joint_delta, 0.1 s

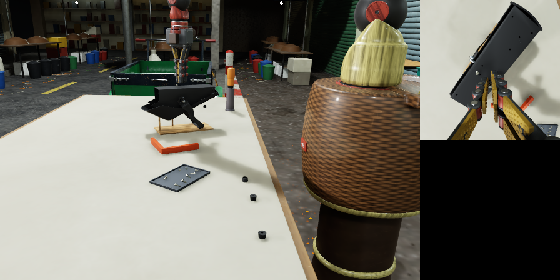R joints 30 34 17 80 0 49 -92, 610 -337 210, -1 0 -100, -88 47 0, 6. Torso joints 269. Base. Camera 467 990 400, 2 -95 -31, -100 -2 1

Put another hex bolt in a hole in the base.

R501503501499500497499494
